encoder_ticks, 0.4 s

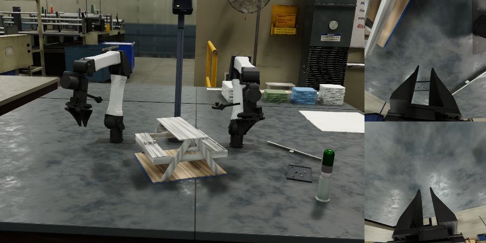R joints -25 -13 110 69 87 -10, 269 -398 145, 25 -7 -97, 25 97 0, 23. L joints -4 -18 117 75 96 50, 250 297 130, 11 11 -99, -81 59 -3, 30. Camera 1751 82 589, -96 -3 -27, -4 100 3
1761,1901,3296,2829,3042,1931,23,2003,1839,3378,2896,3139,2614,30

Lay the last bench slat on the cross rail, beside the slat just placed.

1761,1901,3296,2829,3042,1931,23,1740,1860,3396,2868,3144,2531,30
